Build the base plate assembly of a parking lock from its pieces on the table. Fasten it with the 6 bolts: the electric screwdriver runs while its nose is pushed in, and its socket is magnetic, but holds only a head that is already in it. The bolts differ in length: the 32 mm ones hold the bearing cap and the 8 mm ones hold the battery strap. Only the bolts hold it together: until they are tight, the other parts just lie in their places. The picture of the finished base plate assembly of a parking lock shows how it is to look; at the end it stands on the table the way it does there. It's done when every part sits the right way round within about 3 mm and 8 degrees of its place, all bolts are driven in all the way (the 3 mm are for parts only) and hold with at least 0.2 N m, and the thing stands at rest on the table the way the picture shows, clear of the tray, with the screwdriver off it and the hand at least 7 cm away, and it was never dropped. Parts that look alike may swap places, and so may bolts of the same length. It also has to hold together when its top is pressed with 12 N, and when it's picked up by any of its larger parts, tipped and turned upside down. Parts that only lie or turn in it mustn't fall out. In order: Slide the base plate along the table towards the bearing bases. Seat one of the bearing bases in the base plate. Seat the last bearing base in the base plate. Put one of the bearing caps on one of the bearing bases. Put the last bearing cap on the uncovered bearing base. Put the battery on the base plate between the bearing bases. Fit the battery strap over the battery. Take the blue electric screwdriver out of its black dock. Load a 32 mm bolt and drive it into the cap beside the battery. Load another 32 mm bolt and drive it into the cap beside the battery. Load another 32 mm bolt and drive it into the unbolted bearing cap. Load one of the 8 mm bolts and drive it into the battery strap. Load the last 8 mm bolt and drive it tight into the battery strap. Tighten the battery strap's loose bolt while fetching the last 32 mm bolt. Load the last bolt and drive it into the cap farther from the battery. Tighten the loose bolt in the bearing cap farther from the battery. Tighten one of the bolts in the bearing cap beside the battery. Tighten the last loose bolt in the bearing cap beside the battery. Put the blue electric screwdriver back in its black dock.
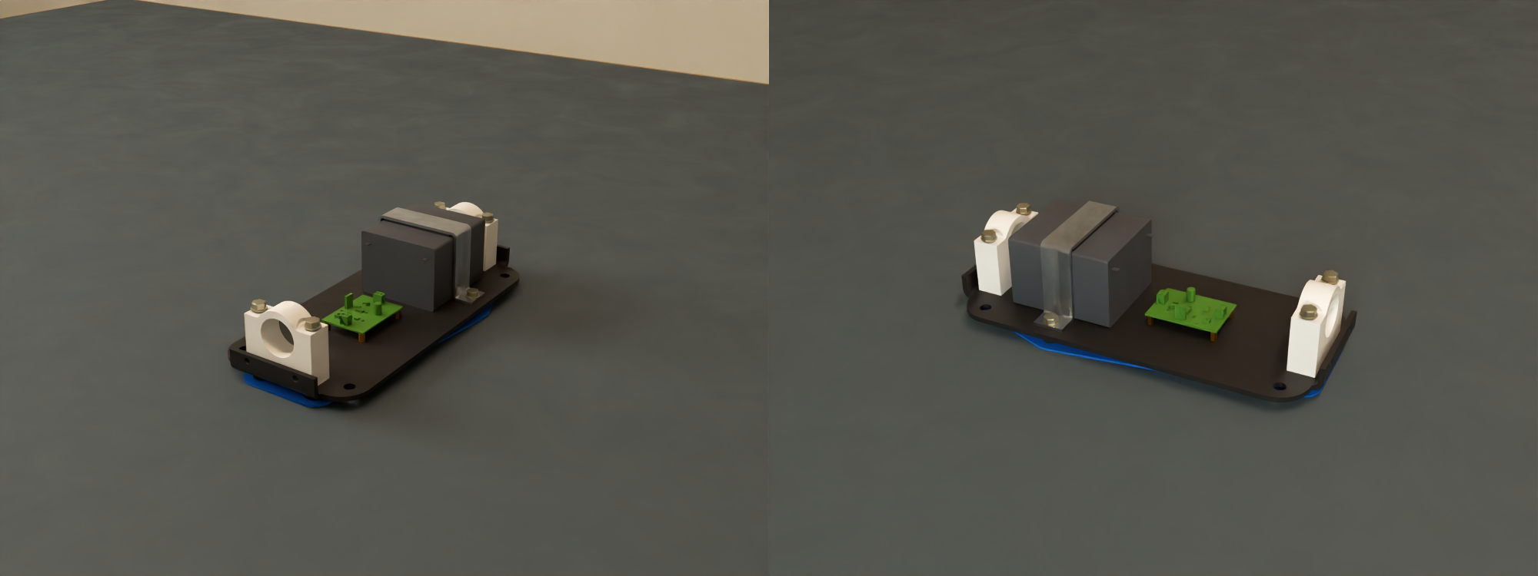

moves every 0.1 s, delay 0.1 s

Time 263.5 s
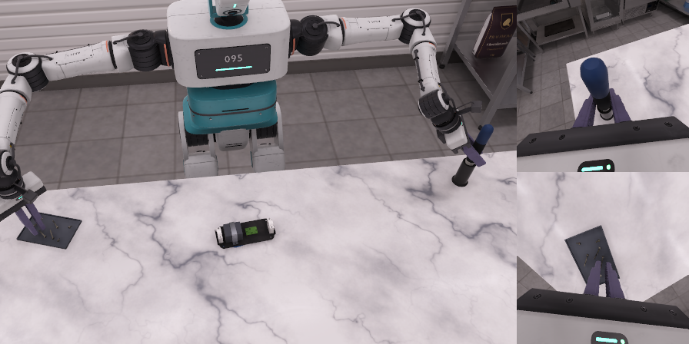C549 R349759422500600499435499424014e347682496 L664740471570571492489500401031e617679550

R502511500
R501510500500500500500
R500506500500500501504
R501503499
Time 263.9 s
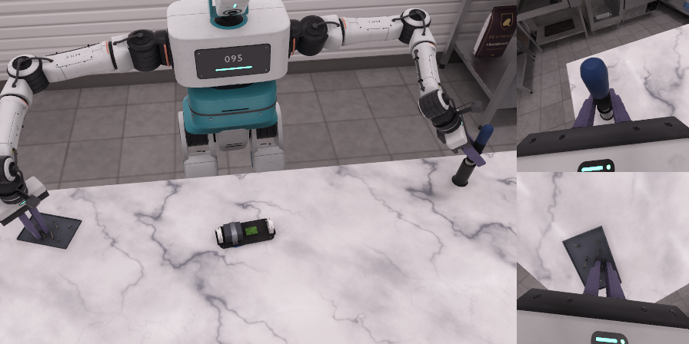C549 R350763422500600500435501424008e347683495 L664740471570571492489500401031e617679550

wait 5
R500500500500500500492
hold
hold
hold
